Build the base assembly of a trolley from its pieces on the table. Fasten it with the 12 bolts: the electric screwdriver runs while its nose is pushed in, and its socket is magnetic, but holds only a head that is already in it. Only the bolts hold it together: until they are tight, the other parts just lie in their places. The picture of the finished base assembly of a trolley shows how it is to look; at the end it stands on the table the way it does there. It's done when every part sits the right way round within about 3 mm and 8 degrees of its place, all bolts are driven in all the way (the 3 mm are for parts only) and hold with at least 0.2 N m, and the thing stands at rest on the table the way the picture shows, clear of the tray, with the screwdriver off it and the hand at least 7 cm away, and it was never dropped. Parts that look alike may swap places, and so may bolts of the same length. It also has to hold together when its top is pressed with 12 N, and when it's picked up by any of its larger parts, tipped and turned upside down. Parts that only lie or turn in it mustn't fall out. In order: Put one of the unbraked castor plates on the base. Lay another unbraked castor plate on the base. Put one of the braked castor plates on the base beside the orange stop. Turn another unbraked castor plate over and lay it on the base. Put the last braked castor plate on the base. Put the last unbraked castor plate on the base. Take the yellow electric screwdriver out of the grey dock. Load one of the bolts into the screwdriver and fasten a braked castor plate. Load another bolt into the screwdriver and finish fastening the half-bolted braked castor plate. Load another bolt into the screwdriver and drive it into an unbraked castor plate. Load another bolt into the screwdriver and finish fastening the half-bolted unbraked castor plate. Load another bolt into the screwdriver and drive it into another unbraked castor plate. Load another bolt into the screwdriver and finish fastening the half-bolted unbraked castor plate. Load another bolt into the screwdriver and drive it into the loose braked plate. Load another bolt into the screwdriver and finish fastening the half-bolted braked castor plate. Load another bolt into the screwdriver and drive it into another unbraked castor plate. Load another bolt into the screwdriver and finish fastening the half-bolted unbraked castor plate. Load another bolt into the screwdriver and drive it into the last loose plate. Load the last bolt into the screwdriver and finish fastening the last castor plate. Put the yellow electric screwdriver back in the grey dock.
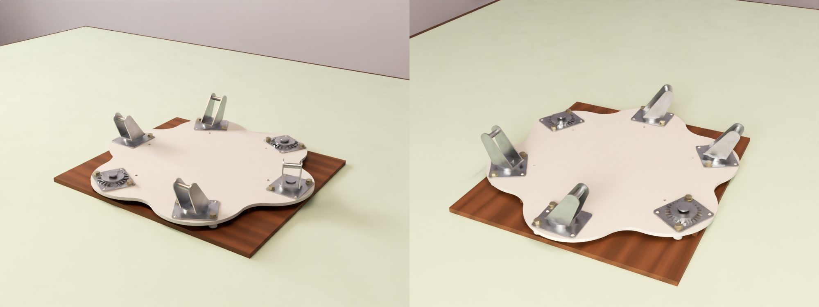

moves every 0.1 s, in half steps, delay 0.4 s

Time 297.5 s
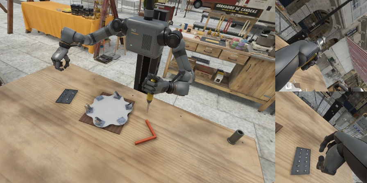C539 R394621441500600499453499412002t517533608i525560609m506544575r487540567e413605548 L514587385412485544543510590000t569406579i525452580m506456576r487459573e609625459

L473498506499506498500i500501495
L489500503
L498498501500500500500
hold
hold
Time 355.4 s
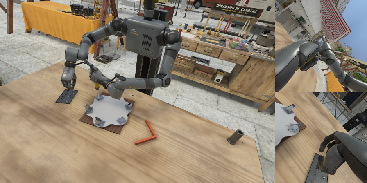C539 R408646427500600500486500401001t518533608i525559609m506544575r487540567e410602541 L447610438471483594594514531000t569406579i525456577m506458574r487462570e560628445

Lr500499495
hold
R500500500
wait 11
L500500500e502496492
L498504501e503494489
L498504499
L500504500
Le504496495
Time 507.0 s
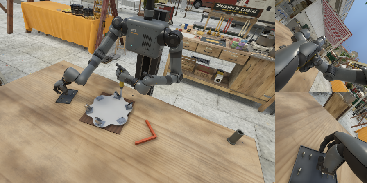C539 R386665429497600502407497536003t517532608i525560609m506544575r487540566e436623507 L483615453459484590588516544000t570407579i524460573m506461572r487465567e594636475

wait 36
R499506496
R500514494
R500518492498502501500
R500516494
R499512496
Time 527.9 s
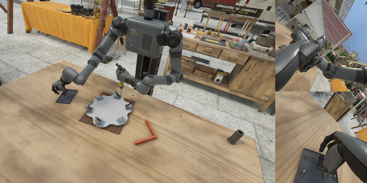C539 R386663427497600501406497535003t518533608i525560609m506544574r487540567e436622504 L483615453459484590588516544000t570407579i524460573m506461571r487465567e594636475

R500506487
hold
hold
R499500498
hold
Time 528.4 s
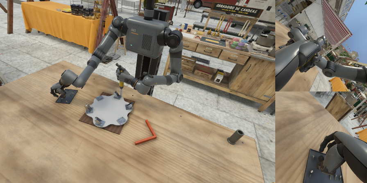C539 R385665421497600501406497534003t518533608i525560609m506544574r487540567e437619499 L483615453459484590588516544000t570407579i524460573m506461572r487465567e594636475

hold
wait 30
R499506498
R500514494
R500518492
R500518494499500502500
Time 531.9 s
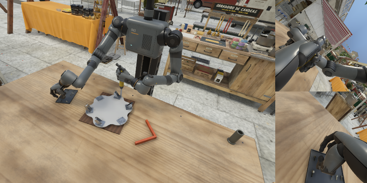C539 R385665421497600501406497534003t518533608i525560609m506544574r487540567e437619498 L483615453459484590588516544000t570407579i524460573m506461571r487465567e594636475

R499514496
R501512498
R501510498
R501510498
hold
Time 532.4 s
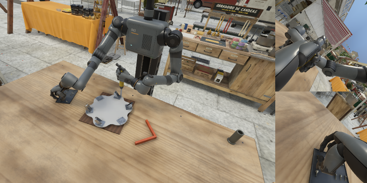C539 R385669419497600501406496534003t518533608i525560609m506544574r487540567e438618497 L483615453459484590588516544000t570407579i524460573m506461571r487465567e594636475

hold
R498502499
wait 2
Rt500502500i500498500
R500500500t500503499i500498499
Rt500504499i500497499m500500497r500500497
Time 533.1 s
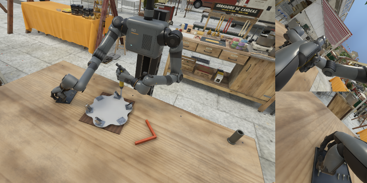C539 R385671419496600501406496534003t518533608i525560609m506544574r487540567e439618497 L483615453459484590588516544000t570407579i524460573m506461571r487465567e594636475

Rt500504499i500497499
Ri500498499m500500497r500500497
Rm500500497r500500497
Rt500502499i500499499m500500497r500500497
Ri500499500m500500497r500500497
Rt500501500m500500497r500501498
Ri500499500
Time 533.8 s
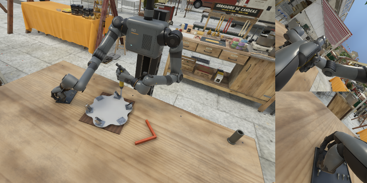C539 R385671419496600501406496534000t518537607i525556608m506544572r487540564e439619497 L483615453459484590588516544000t570407579i524460573m506461571r487465567e594636475

Rt500501500i500499500r500501499
Ri500499500
Ri500499500
Rt500502500
hold
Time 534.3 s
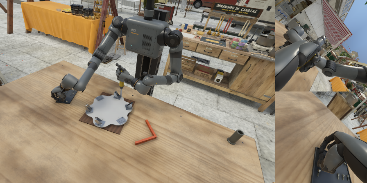C539 R385671419496600501406496534000t518539606i525555608m506544567r487541560e439619497 L483615453459484590588516544000t570407579i524460573m506461571r487465567e594636475

Ri500498500
Ri500498499
hold
Rt500502499i500497498
Ri500497499
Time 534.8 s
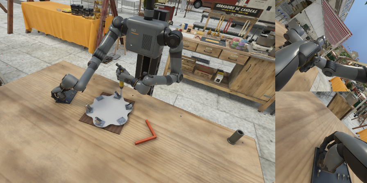C539 R385671419496600501406496534000t518540607i525555608m506544567r487542559e439619497 L483615453459484590588516544000t570407579i524460573m506461571r487465567e594636475

hold
hold
hold
hold
R498496499
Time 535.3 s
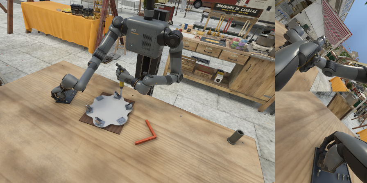C539 R385671419496600501406496534000t517540607i525555608m506544567r487542559e439619497 L483615453459484590588516544000t570407579i524460573m506461571r487465567e594636475

R498488499i500498499
R500486500500496500500t501502500m500500501r500500501
R502490499500490500500
R502496499500480500500
R502500499500470500500m500500501
R501500498500466500500
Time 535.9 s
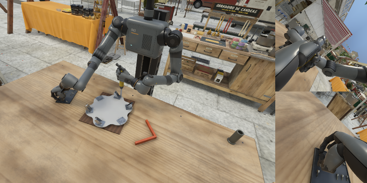C539 R385669419496600501406496534000t517540607i525555609m506544567r487542559e438618497 L483615453459484590588516544000t570407579i524460573m506461571r487465567e594636475

R502500499500464500500
R502502499500462500500r500499501e480506540
R503502497501462498500
R502500499501464498500
R502500499500464500500
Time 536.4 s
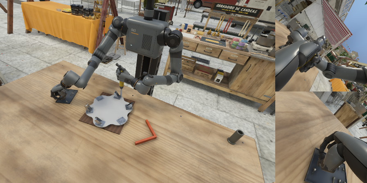C539 R386668419496600500401496513000t518540608i525555609m506544568r487542560e436621504 L483615453459484590588516544000t570407579i524460573m506461571r487465567e594636475

R502502499500464500500
R502502499500464500500
R502502499498464499500
R502502499498464499500
R501500498500464500500
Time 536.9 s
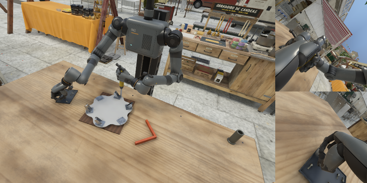C539 R387668419497600499403497474000t518540608i525554609m506544568r487541561e431623516 L483615453459484590588516544000t570407579i524460573m506461571r487465567e594636475

R501500498500464500500e477488527
R502500499500464500500t500501499
R498502499500512500500
hold
hold
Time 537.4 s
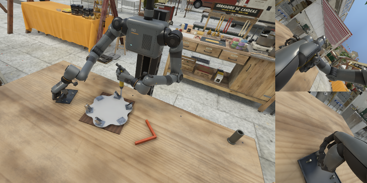C539 R388668419497600498416496445000t518541607i525553608m506544568r487541561e427622522 L483615453459484590588516544000t570407579i524460573m506461571r487465567e594636475

hold
Rt500501500
hold
R501500498t500501500m500500501r500500501
Rt500497500i500502500m500500503r500500503
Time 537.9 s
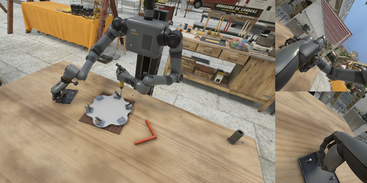C539 R388668419497600498417496444000t518541607i525553608m506544568r487541561e427621523 L483615453459484590588516544000t570407579i524460573m506461571r487465567e594636475

Rt500493501i501506501m500500506r500500505
Rt500492501i501506501m500500506
Rr500500503
Rt500497500m500500501
hold
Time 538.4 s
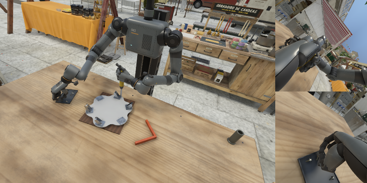C539 R388668419497600498417496444000t517540607i525554608m506544569r487541562e427621523 L483615453459484590588516544000t570407579i524460573m506461571r487465567e594636475

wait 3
R500496500
R500484500
R498478501
R493478502
R493484504
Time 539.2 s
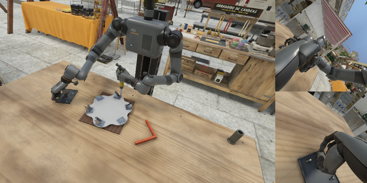C539 R388668419497600498417496444002t517533608i525560609m506544575r487541567e427622523 L483615453459484590588516544000t570407579i524460573m506461571r487465567e594636475

hold
hold
hold
hold
hold
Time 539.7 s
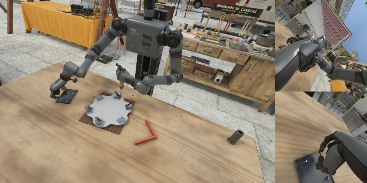C539 R387663420497600498417496444002t517533608i525560609m506544575r487541567e425621524 L483615453459484590588516544000t570407579i524460573m506461571r487465567e594636475

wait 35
R498500499
R498490499
R498482499
R501476498
R501476498
R498478499
R498482499
hold
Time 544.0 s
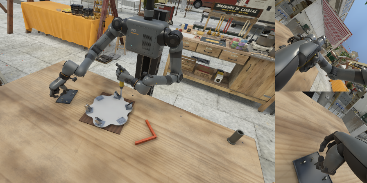C539 R386660420497600498417496444002t517533608i525560609m506544575r487541567e425620524 L483615453459484590588516544000t570407579i524460573m506461571r487465567e594636475

hold
hold
hold
hold
hold
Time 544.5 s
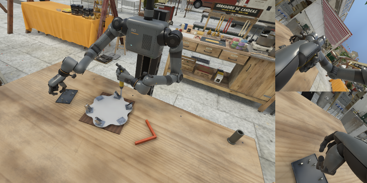C539 R386655420497600498417496444002t517533608i525560609m506544575r487541567e424619524 L483615453459484590588516544000t570407579i524460573m506461571r487465567e594636475

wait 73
R499500504500502500500
R501502517500510500500
R502504534500522500500
R501506551501534498500
R502510563502540499500
R503512572502544501500
R503514572502544501500
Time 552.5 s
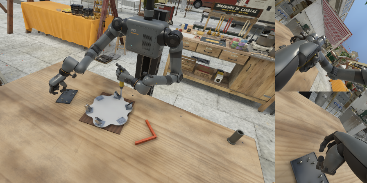C539 R387655424497600498413496451002t517533608i525560609m506544575r487541567e425621526 L483615453459484590588516544000t570407579i524460573m506461571r487465567e594636475

R502516561501540498500
R502518547501532498500
R503522539502526499500e512508514
R501526530502520501500
R499528516502512501500
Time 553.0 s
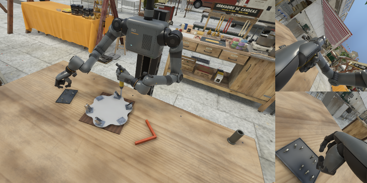C539 R387658441497600499401497485002t517533608i525560609m506544575r487541567e430625533 L483615453459484590588516544000t570407579i524460573m506461571r487465567e594636475

R500524506
R500514500
hold
hold
hold
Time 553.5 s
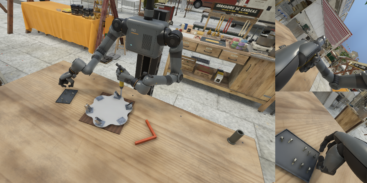C539 R387664449497600500400497504002t517533608i525560609m506544575r487541567e434628536 L483615453459484590588516544000t570407579i524460573m506461571r487465567e594636475

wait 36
R501506496
R500514492
R500518492
R500516494
R501512496
R501510498
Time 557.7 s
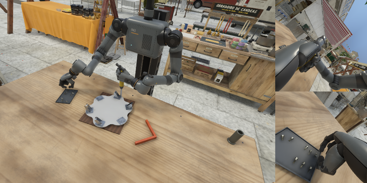C539 R388666449497600500400497504002t517533608i525560609m506544575r487541567e434628536 L483615453459484590588516544000t570407579i524460573m506461571r487465567e594636475

R501510498
R501510498
hold
R498504499500498500500
hold
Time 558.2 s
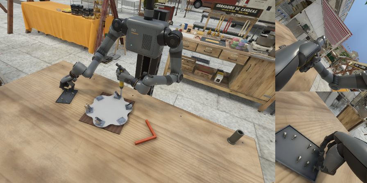C539 R388670448497600500400497504002t517533608i525560609m506544575r487541567e435629535 L483615453459484590588516544000t570407579i524460573m506461571r487465567e594636475

R500500500500500500500
hold
hold
Rt500502500i500499500
Ri500498499
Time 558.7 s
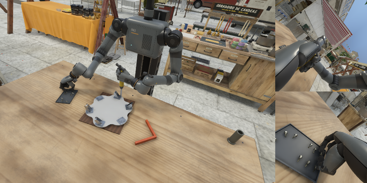C539 R388671448497600500400497503002t517533608i525560609m506544575r487541567e435629536 L483615453459484590588516544000t570407579i524460573m506461571r487465567e594636475

Rt500504498i500497498m500500497r500500498
Rr500500497
Rt500503499i500498499m500500497r500500497
Ri500499500m500500497r500500497
Rm500500497r500500497
Rt500501500i500499500m500500497r500500497
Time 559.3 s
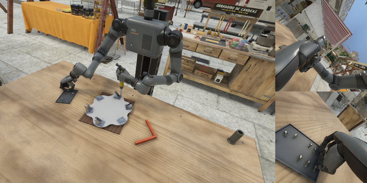C539 R388671448497600500400497503000t517535607i525558608m506544574r487541566e435629536 L483615453459484590588516544000t570407579i524460573m506461571r487465567e594636475

Rt500501500m500500497r500500497
Rt500501500i500499500r500501498
Rt500501500i500499500m500501498
Rt500501500
Rt500501500i500499500
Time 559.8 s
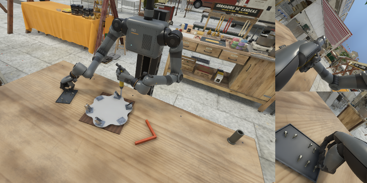C539 R388671448497600500400497503000t518537606i525556607m506544569r487541561e435629536 L483615453459484590588516544000t570407579i524460573m506461571r487465567e594636475

Rt500501500i500499500
Rt500502500
Ri500499500
Ri500498500r500500499
hold
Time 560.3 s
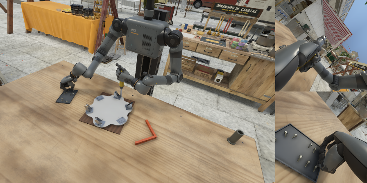C539 R388671448497600500400497503000t518539606i525555607m506545566r487542559e435629536 L483615453459484590588516544000t570407579i524460573m506461571r487465567e594636475

hold
Rt501502499i500498499
hold
hold
hold
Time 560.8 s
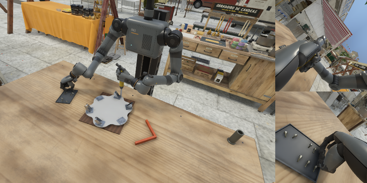C539 R388671448497600500400497503000t517539607i525554608m506545566r487542559e435629536 L483615453459484590588516544000t570407579i524460573m506461571r487465567e594636475

R499498498t500502499
R499492498r500500501
R501488496m500499501
R502488494
R505490485r500500501
R511496472m500500501
R513502464500502500500r500500501
R514502462m500500501
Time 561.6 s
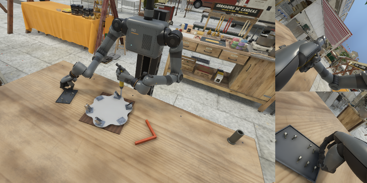C539 R388669448497600500400497503000t517539607i525554608m506545566r487542559e435629535 L483615453459484590588516544000t570407579i524460573m506461571r487465567e594636475

R514500462
R514500462
R512502462500502500500e498492466
R513502464
R508504475r500500501
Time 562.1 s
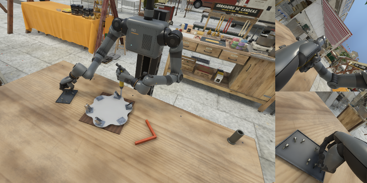C539 R391668441497600500400497504000t517539607i525554608m506544568r487542560e436629528 L483615453459484590588516544000t570407579i524460573m506461571r487465567e594636475

R507508485
R502512494
R499514498
R500512500
hold
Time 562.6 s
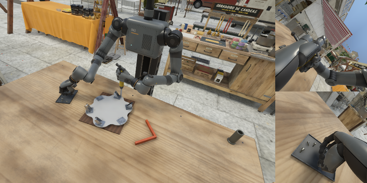C539 R394668431497600500400497505000t517539607i525554608m506544568r487542561e436627520 L483615453459484590588516544000t570407579i524460573m506461571r487465567e594636475

hold
Rm500500501
R499502498t501501500
hold
hold
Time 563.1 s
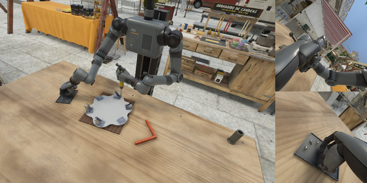C539 R394671431497600500400497505000t517539607i525554608m506544568r487542561e437628519 L483615453459484590588516544000t570407579i524460573m506461571r487465567e594636475

hold
Ri500499500
Rt500501500i500499500
Rt500499500i500501500
Rt500498500i500502500
Rt500497500i500503500
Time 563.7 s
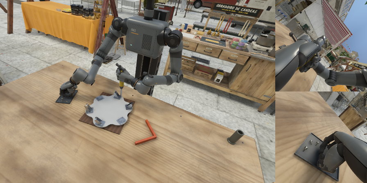C539 R394671431497600500400497505000t518539607i525554608m506544569r487542561e437628519 L483615453459484590588516544000t570407579i524460573m506461571r487465567e594636475

Rt500495500i501505500m500500502r500499502
Rm500500504r500499504
Rm500500504r500499504
Rt500498500m500500503
Rm500500502r500500502
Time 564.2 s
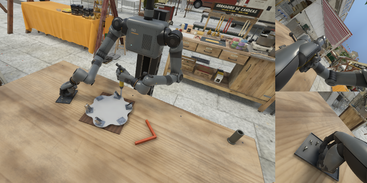C539 R394671431497600500400497505000t518537607i525556608m506544569r487542561e437628519 L483615453459484590588516544000t570407579i524460573m506461571r487465567e594636475

hold
Rm500500501
R500496500
R500486500
R498480499500496500500
R499484498498486499500
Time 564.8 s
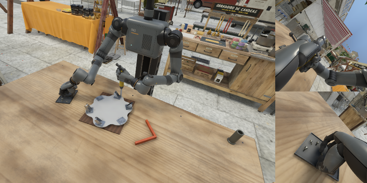C539 R394671431497600500400497505002t518533607i525560608m506544574r487540566e437628519 L483615453459484590588516544000t570407579i524460573m506461571r487465567e594636475

R496492499498474499500
R494496500496460501500
R494500500494450498500
R494500500494446498500
R494500498494444498500e469480555
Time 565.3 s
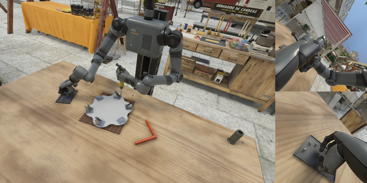C539 R394667431497600499400497497002t518532607i525560608m506544575r487541567e436627521 L483615453459484590588516544000t570407579i524460573m506461571r487465567e594636475

R494500498493442496500
R492500498493442496500
R492500498494442494500
R492500498495442494500
R492500498495444494500
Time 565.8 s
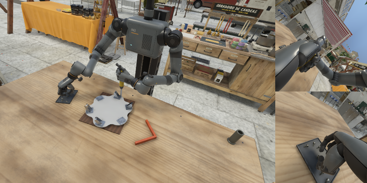C539 R393667430500600494413497451002t518532607i525560608m506544575r487541567e429625534 L483615453459484590588516544000t570407579i524460573m506461571r487465567e594636475

R492500498495446494500
R490500497497452495500
R493498496497462495500
R495498496499474496500
R498502499501484496500
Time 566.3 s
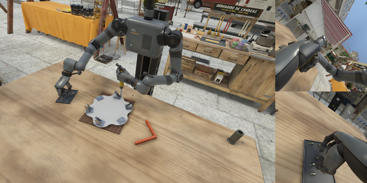C539 R391667430509599492452497413002t518532607i525560608m506544575r487541567e420616543 L483615453459484590588516544000t570407579i524460573m506461571r487465567e594636475

R498500499501492498500
hold
hold
hold
hold
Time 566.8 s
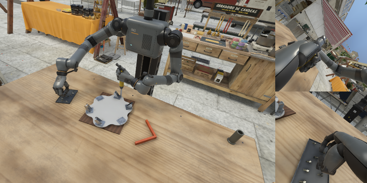C539 R391666430514599494477497403002t518532607i525560608m506544575r487541567e413608541 L483615453459484590588516544000t570407579i524460573m506461571r487465567e594636475

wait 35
R501504498500496500500
R502510499498490499500
R504512499498488499500
R504510501500490500500
R502510501500492500500
R500512500500494500500
R501512498
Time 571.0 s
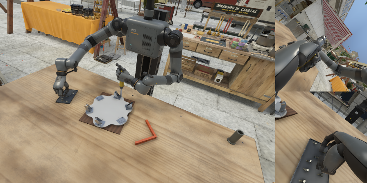C539 R391667430515599494481497402002t518532607i525560608m506544575r487541567e413607541 L483615453459484590588516544000t570407579i524460573m506461571r487465567e594636475

R501510498
R500508500
R500506500
R500508500
hold
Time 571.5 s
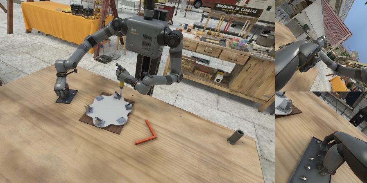C539 R391670430515599494488496401002t518532607i525560608m506544575r487541567e413607540 L483615453459485590588516544000t570407579i524460573m506461571r487465567e594636475

R501506498
R501506498
hold
hold
Ri500500501
